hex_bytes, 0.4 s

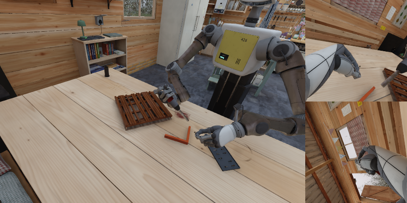R 116 284 548, 24 -86 -44, -84 5 -55, 0, tips 25 81 121, 25 87 105, 6 48 80, -12 41 75. L 234 448 413, -69 57 44, 59 9 80, 0, tips 19 -45 122, 20 -57 123, 7 -48 69, -11 -46 61. Base. Camera 605, 5 57 82, 100 -9 0

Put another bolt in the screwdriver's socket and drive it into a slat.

8027FD805800800800FEC80080080080080080080080080080080080081989D85880E80D812FFD800800800800800800800800800800800800800800800
